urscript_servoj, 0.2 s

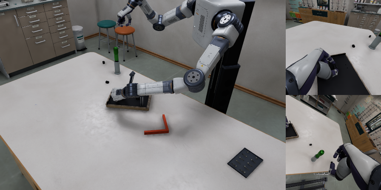R joints 41 41 -11 113 48 -103 17, 549 -300 340, 0 0 -100, 99 17 0, 9, tips 17 30 106, 18 65 108, 6 44 74, -10 40 66, -21 39 59. L joints 46 30 -59 59 103 -39 -10, 642 112 57, -19 -62 -76, -95 31 -1, 7, tips 15 -32 124, 15 -63 125, 6 -45 62, -10 -43 56, -22 -42 51. Torso joints 747. Base. Camera 718 1217 856, -16 -79 -59, -98 19 0
servoj([0.7225, 0.7128, -0.1856, 1.9765, 0.8414, -1.7963, 0.2961]) # right
rq_move(230) # right
set_thumb([0.017, 0.030, 0.106]) # right
set_index([0.018, 0.065, 0.108]) # right
set_middle([0.006, 0.044, 0.074]) # right
set_ring([-0.010, 0.040, 0.066]) # right
set_little([-0.021, 0.039, 0.059]) # right
servoj([0.8031, 0.5275, -1.0311, 1.0349, 1.7978, -0.6757, -0.1687]) # left
rq_move(236) # left
set_thumb([0.015, -0.032, 0.124]) # left
set_index([0.015, -0.063, 0.125]) # left
set_middle([0.006, -0.045, 0.062]) # left
set_ring([-0.010, -0.043, 0.056]) # left
set_little([-0.022, -0.042, 0.051]) # left
set_torso([0.747])
set_base([0.000, 0.000, 0.0000])

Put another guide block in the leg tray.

set_ring([-0.010, 0.041, 0.065]) # right
servoj([0.8019, 0.5257, -1.0301, 1.0316, 1.7989, -0.6757, -0.1723]) # left
rq_move(255) # left
set_thumb([0.015, -0.041, 0.121]) # left
set_index([0.017, -0.053, 0.122]) # left
set_middle([0.006, -0.044, 0.063]) # left
set_little([-0.021, -0.041, 0.051]) # left
